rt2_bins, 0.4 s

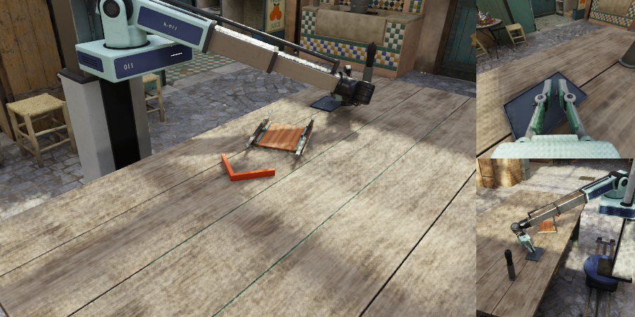R 531 632 41, -78 51 -36, 55 83 0, 11. Base. Camera 1292 -750 610, -60 63 -50, 73 68 0

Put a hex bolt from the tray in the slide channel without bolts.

0 128 128 123 127 129 125 226 128 128 128
